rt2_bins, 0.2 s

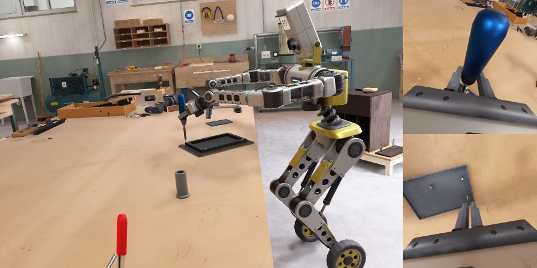R 458 -501 42, 18 3 -98, 97 17 18, 7. L 678 -84 158, 59 -63 -50, -73 -68 0, 34. Base. Camera 937 1622 521, -19 -95 -26, -97 22 -8

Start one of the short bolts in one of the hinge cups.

0 128 128 126 128 128 128 235 128 128 128 128 128 128 198 128 128 128
